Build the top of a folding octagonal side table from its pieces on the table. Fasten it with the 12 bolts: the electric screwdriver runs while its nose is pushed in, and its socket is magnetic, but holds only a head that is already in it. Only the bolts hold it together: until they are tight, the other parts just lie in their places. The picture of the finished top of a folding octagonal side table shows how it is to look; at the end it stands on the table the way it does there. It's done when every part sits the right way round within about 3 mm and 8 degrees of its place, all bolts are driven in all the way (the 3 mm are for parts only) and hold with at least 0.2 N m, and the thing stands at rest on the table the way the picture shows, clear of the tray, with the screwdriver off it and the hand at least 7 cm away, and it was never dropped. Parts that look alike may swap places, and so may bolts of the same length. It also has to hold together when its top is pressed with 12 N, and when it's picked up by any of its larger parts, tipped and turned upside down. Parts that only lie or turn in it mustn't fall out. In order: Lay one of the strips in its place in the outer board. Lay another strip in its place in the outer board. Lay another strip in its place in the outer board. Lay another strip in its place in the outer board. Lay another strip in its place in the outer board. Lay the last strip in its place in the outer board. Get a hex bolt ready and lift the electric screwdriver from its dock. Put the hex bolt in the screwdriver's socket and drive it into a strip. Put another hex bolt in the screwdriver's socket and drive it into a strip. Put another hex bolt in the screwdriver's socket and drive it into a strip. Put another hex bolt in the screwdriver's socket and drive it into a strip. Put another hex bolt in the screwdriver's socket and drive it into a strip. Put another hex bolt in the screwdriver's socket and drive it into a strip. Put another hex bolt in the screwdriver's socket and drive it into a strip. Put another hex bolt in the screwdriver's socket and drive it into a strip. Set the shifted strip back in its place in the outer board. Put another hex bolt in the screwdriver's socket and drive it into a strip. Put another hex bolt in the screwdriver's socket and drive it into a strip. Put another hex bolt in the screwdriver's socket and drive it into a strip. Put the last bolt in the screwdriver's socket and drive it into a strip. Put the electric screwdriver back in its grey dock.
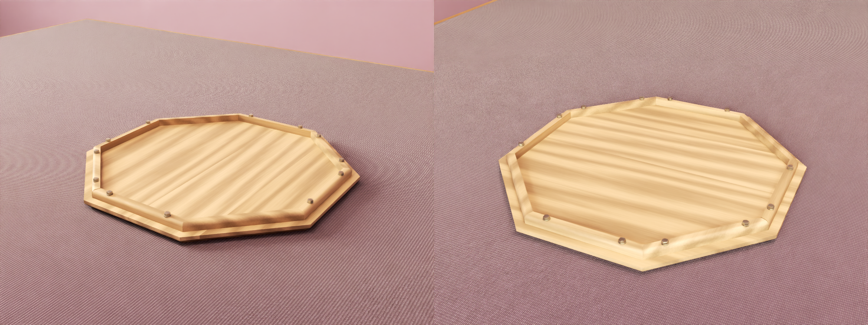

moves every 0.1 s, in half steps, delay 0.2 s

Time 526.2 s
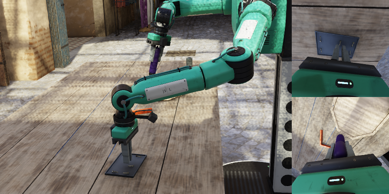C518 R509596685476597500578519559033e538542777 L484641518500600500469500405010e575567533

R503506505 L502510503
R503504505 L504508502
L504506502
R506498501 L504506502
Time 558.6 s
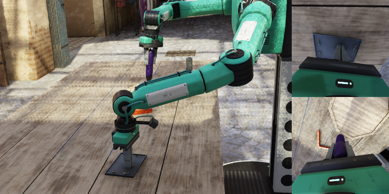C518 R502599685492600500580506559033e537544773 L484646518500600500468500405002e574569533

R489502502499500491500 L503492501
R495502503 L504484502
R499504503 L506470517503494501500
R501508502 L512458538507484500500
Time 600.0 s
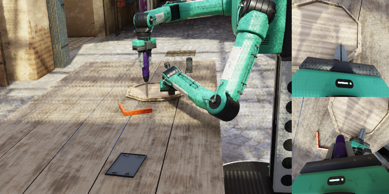C518 R498601685500600499581500559033e536546770 L528643704500564577600500500002e573619581

R503486501
R502488499
R502486499
R503484501
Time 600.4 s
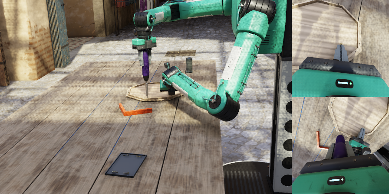C518 R498599685500600499581500559033e536545770 L528643704500564577600500500002e573619581

R503482501
R503482501
R503482501
R503482501
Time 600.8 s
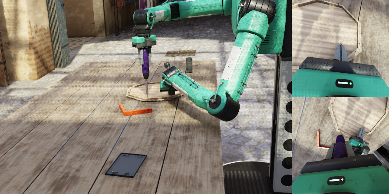C518 R498597684500600500581500559033e536543770 L528643704500564577600500500002e573619581

R501484502
R501488502
R501492502
hold
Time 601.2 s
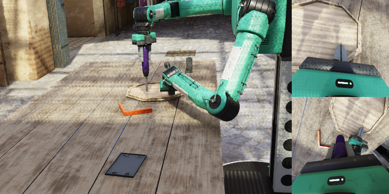C518 R498594685500600500581500559033e536542770 L528643704500564577600500500002e573619581

hold
hold
hold
hold
hold
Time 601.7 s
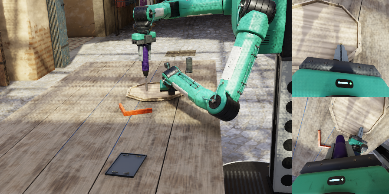C518 R498594685500600500581500559033e536542770 L528643704500564577600500500002e573619581

hold
hold
hold
hold
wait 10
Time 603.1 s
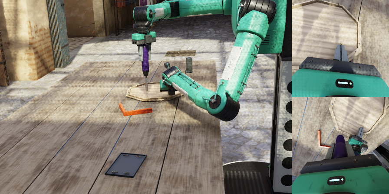C518 R498594685500600500581500559033e536542770 L528643704500564577600500500002e573619580

hold
hold
hold
hold
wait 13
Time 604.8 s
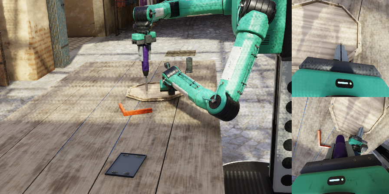C518 R498594685500600500581500559033e536542770 L528643704500564577600500500002e573619580

hold
hold
hold
hold
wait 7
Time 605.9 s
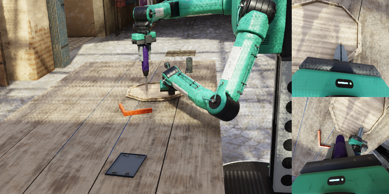C518 R498594685500600500581500559033e536542770 L528643704500564577600500500002e573619580

hold
hold
hold
hold
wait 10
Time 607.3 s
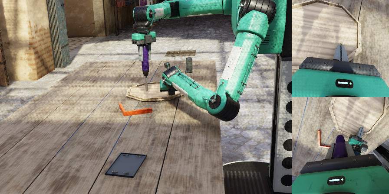C518 R498594685500600500581500559033e536542770 L528643704500564577600500500002e573619580

hold
hold
hold
hold
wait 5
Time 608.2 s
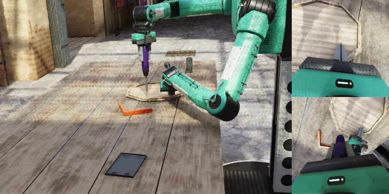C518 R498594685500600500581500559033e536542770 L528643704500564577600500500002e573619580

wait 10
R504496507
R507494515
R511494533497500499500
R518492552496500500500
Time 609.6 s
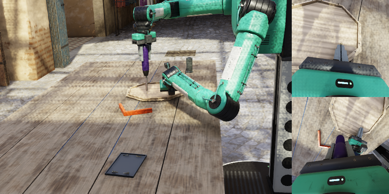C518 R499594686500600500581500559033e536542771 L528643704500564577600500500002e573619581

R524492572494500501500
R525492586493500500500
R531490591492500498500
R538486592492500498500 L502500499
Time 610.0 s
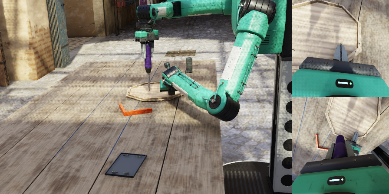C518 R502593698499600496580503559033e540542782 L528643704500564577600500500002e573619580

R546486589491500501500
R553490585491500501500
R561494580493500500500
R566494572492500498500
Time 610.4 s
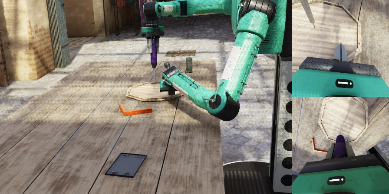C518 R510591718499599489581507559033e552544803 L528643704500564577600500500002e573618580

R577498563490500499500
R586502555490500499500
R587506542491500501500
R583508531493500500500
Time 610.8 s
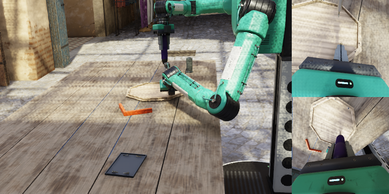C518 R528591735500598481581512558033e575546825 L528643704499564577600500501002e573618580

R569512523494500499500
R551516518496500498500
R531518512497500499500
R514514503e514498508
